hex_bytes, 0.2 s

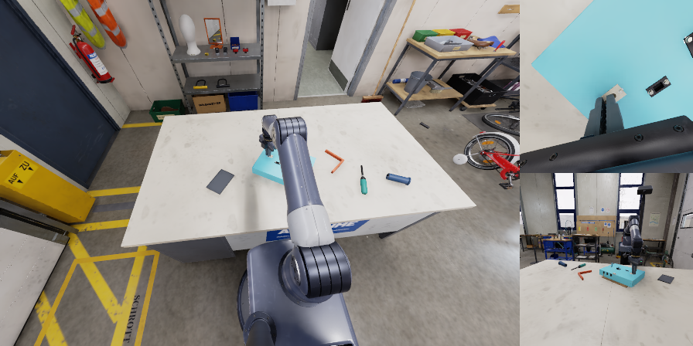R 50 761 693, 0 100 -1, 67 -1 -74, 5. Base. Head -6 54. Camera 842, 0 81 59, 100 0 0

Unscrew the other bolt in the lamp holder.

807808800800800800D27800800800800800
